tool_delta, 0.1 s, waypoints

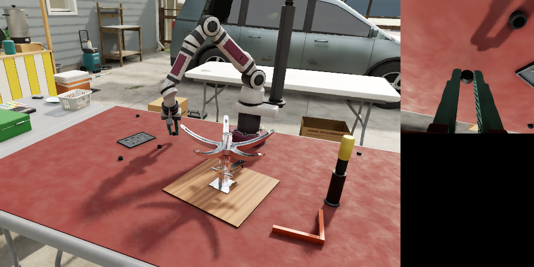R -102 512 1171, 5 90 43, -100 2 7, 18. Camera 557, 1 40 92, 100 -3 0

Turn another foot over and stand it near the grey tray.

R502505510499500498494
